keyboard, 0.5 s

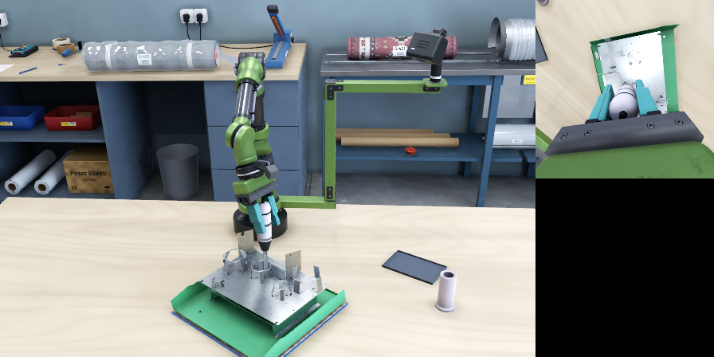R -28 678 1189, 25 94 -23, -66 -1 -75, 38. Camera 907, -2 42 91, 100 4 0

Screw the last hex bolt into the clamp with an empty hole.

> f3 x10
